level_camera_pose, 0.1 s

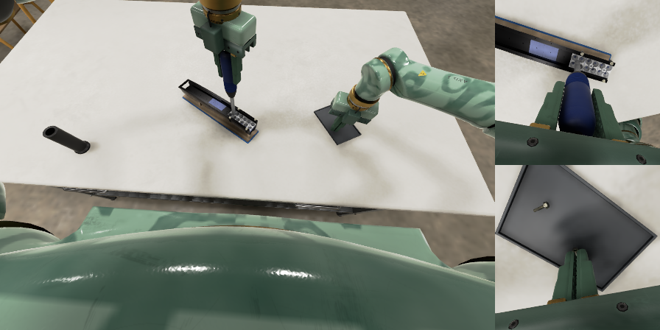R 298 474 321, -1 100 1, 94 1 -34, 2. L -43 285 342, 0 100 0, 83 0 -56, 32. Base. Camera 489, 0 93 36, 100 0 0
R575618330499600501594501466002 L489571335500600500583500444032 B500500500

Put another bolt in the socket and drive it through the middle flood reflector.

R575617330499600500594501466000 L489572336500600500583500444000
